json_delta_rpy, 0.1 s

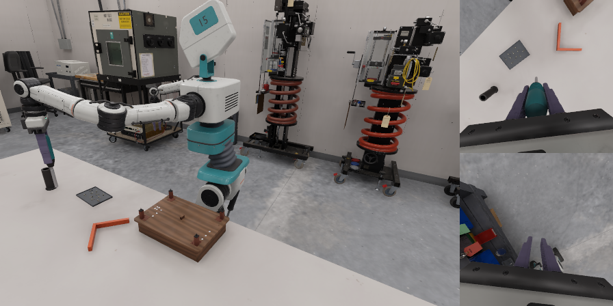R 575 -223 127, -1 0 -100, -67 -74 1, 23. L 428 599 270, 0 0 -100, -77 63 0, 37. Base. Camera -513 1129 687, 34 -85 -40, -92 -38 4

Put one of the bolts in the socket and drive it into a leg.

{"right": {"position": {"x": 2.4, "y": 5.8, "z": -0.4}, "rotation": {"roll": 0.0, "pitch": 0.0, "yaw": 0.3}}, "left": {"position": {"x": -5.8, "y": 4.1, "z": -0.1}, "rotation": {"roll": -0.2, "pitch": -0.1, "yaw": 0.4}, "grip": 0.00}, "base": {"forward": -0.3, "left": 0.0, "turn_left": 2.5}}
